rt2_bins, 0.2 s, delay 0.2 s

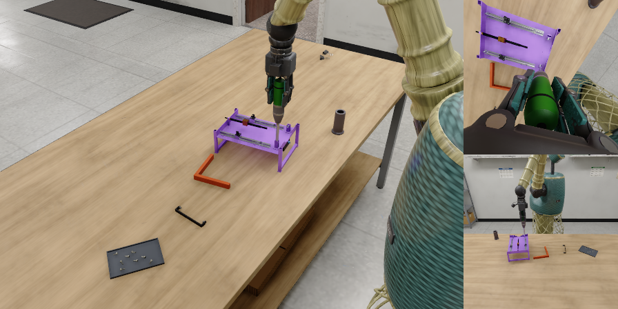R 464 -531 273, 0 0 -100, -94 33 1, 35. Base. Camera 414 646 946, 14 -78 -61, -99 -15 -3

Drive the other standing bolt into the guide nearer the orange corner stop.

0 128 128 128 128 128 128 198 128 128 128
